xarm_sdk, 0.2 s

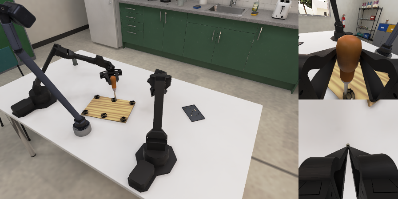R 456 -220 822, 3 33 -94, 18 93 33, 2. L 317 -1 932, -63 -76 -12, -77 64 1, 37. Camera -491 -757 1633, 68 40 -62, 52 -86 0
right.set_servo_cartesian([456.3, -220.2, 822.2, 161.0, -1.9, 169.4])
right.set_gripper_position(22)
left.set_servo_cartesian([317.4, -0.9, 932.2, 177.6, -83.0, -127.1])
left.set_gripper_position(471)

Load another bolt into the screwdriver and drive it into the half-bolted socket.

right.set_servo_cartesian([440.5, -199.8, 824.3, 159.7, -5.2, 162.3])
right.set_gripper_position(0)
left.set_servo_cartesian([317.5, -0.9, 932.1, 177.4, -83.1, -127.0])
left.set_gripper_position(417)
